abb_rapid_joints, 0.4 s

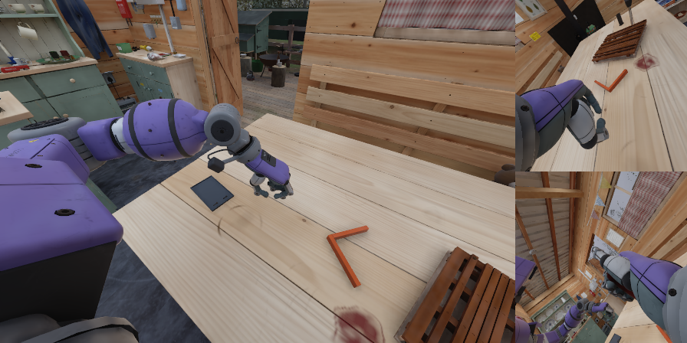R joints -38 69 36 125 18 60 123, 303 -219 291, -17 97 19, 92 9 37, 0, tips 67 94 80, 21 33 68, 5 33 69, -11 32 65. L joints 80 73 -53 127 88 -59 -14, 419 184 143, 0 1 -100, -48 88 1, 4, tips 17 -33 106, 18 -61 108, 7 -43 74, -10 -40 66. Torso joints 378. Base. Head 36 43. Camera 169 48 502, 59 42 -69, 58 -81 0
T_ROB_R: MoveAbsJ [-37.5,68.5,35.5,124.6,17.9,59.5,123.4], vmax, fine, tool0;
T_ROB_R: g_MoveTo 0.0;
T_ROB_R: Set_thumb [67.2,93.8,79.6];
T_ROB_R: Set_index [21.3,32.7,68.0];
T_ROB_R: Set_middle [4.8,33.5,68.9];
T_ROB_R: Set_ring [-11.2,32.5,65.5];
T_ROB_L: MoveAbsJ [80.0,72.7,-53.4,126.6,88.3,-58.6,-13.9], vmax, fine, tool0;
T_ROB_L: g_MoveTo 3.7;
T_ROB_L: Set_thumb [17.0,-33.5,105.9];
T_ROB_L: Set_index [18.1,-61.3,107.9];
T_ROB_L: Set_middle [6.6,-43.2,74.1];
T_ROB_L: Set_ring [-10.3,-40.5,65.6];
Set_torso [378.2];
Set_base [0.0,0.0,0.0];
Set_head [35.6,43.3];

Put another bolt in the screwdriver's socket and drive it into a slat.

T_ROB_R: MoveAbsJ [-35.5,71.6,27.5,116.3,22.0,66.8,124.5], vmax, fine, tool0;
T_ROB_R: Set_thumb [63.6,96.2,79.4];
T_ROB_R: Set_index [21.4,33.1,64.0];
T_ROB_R: Set_middle [5.6,36.9,61.6];
T_ROB_R: Set_ring [-11.3,36.1,59.5];
T_ROB_L: MoveAbsJ [80.0,72.8,-53.4,126.6,88.2,-58.6,-13.9], vmax, fine, tool0;
T_ROB_L: g_MoveTo 3.9;
T_ROB_L: Set_thumb [17.0,-33.3,106.0];
T_ROB_L: Set_index [17.9,-60.8,107.7];
T_ROB_L: Set_middle [6.6,-43.3,74.3];
T_ROB_L: Set_ring [-10.4,-41.1,65.0];
Set_base [-0.1,0.0,0.0];
Set_head [35.5,43.3];
